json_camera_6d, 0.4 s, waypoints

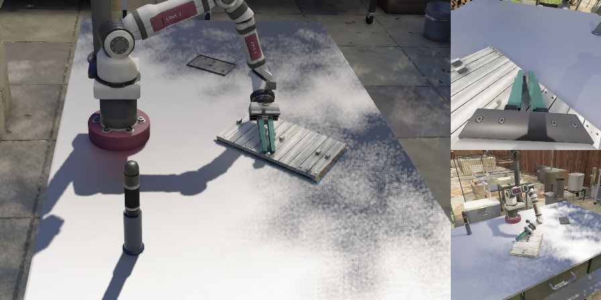R 117 -3 1618, 7 88 -46, -99 0 -14, 11. Camera 925, 7 -83 -56
{"arm": {"position": [0.117, -0.003, 1.618], "rotation": [0.122, -0.466, -0.876, -0.990, 0.004, -0.141], "gripper": 0.011}}

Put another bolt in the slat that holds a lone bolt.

{"arm": {"position": [0.115, -0.042, 1.614], "rotation": [0.080, -0.458, -0.885, -0.994, 0.029, -0.104], "gripper": 0.011}}
